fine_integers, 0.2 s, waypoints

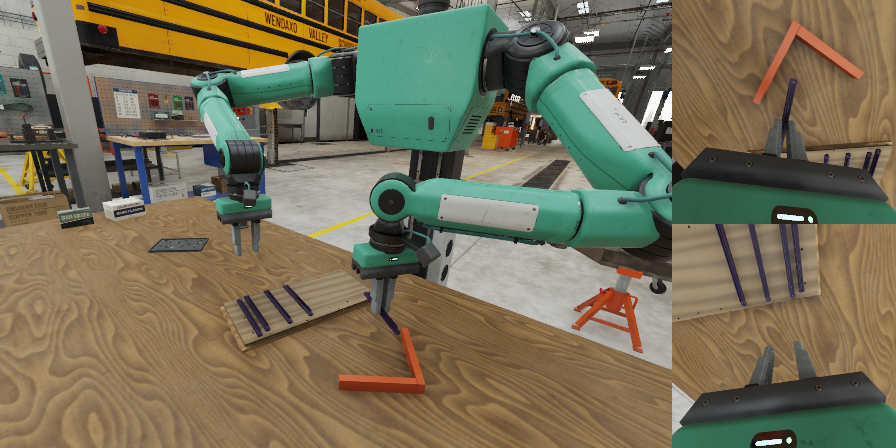R 512 -177 864, 0 0 -100, 96 -28 0, 30. L 454 154 832, 1 -1 -100, 86 -52 1, 8. Base. Camera 883 384 1155, -74 -59 -33, -64 77 4
51216,-17696,86364,25147,18771,23,2961,45368,15412,83247,27275,15373,130,835,0,0,0

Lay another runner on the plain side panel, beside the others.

51198,-17610,86402,25111,18895,-22,2962,44674,6079,83470,26221,17160,117,833,4,29,-2
